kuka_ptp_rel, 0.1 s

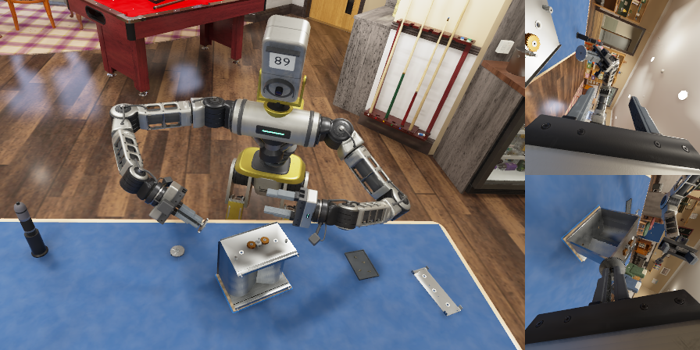R joints 90 66 -94 100 -34 54 -11, 456 -160 986, 8 87 -48, -42 47 78, 7. L joints 53 47 -45 107 -41 47 -145, 428 37 1091, 0 -100 0, 10 0 99, 62. Torso joints 357. Base. Camera 1137 60 1759, -77 -6 -63, -16 98 11

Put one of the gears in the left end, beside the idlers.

R: PTP_REL {A1 -1.06, A2 0.03, A3 1.22, A4 2.86, A5 3.25, A6 -2.93, A7 -3.25}
R: GRIP(0.0)
L: PTP_REL {A1 -0.07, A2 0.01, A3 -0.01, A4 0.04, A5 -0.02, A6 -0.03, A7 -0.05}
